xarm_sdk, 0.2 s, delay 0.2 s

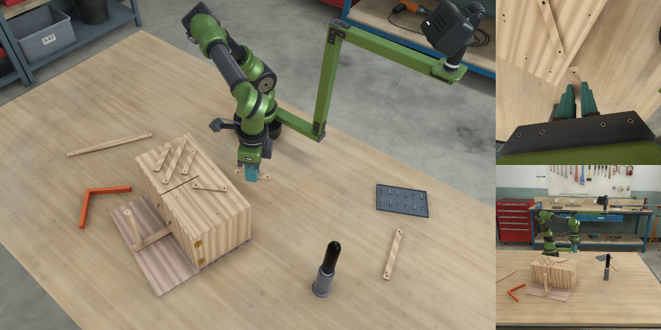R 322 233 987, -1 0 -100, -89 -46 0, 14. Camera 813 622 1745, -50 -41 -76, -63 77 0
arm.set_servo_cartesian([322.1, 232.8, 986.8, 179.8, 0.3, -62.7])
arm.set_gripper_position(130)

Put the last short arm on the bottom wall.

arm.set_servo_cartesian([407.9, 204.9, 990.9, 179.9, 0.0, -60.9])
arm.set_gripper_position(1)
